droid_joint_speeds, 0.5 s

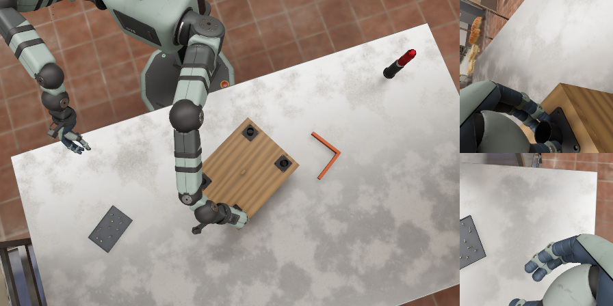R joints 131 14 62 98 52 -12 81, 544 14 259, 25 74 -62, 38 -66 -64, 30, tips 12 18 104, 20 61 105, 6 61 105, -8 34 55. L joints 117 15 -20 61 37 -48 31, 513 538 148, -26 -7 -96, -3 -100 8, 18, tips 13 -23 104, 20 -54 106, 5 -53 105, -8 -36 48. Torso joints 678. Base. Camera 508 515 1418, -14 -7 -99, -45 89 0

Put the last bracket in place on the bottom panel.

[0.00, 0.00, 0.00, 0.00, 0.00, 0.00, 0.00, 0.63, 0.000, 0.000, 0.000, 0.000, 0.000, 0.000, 0.000, 0.000, 0.000, 0.000, 0.000, 0.000, -0.01, 0.00, 0.01, 0.00, 0.00, 0.01, 0.01, 1.00, -0.001, -0.002, 0.001, 0.001, 0.002, -0.001, 0.000, 0.000, 0.000, 0.000, 0.000, 0.000, 0.000, 0.000, 0.000, 0.000]
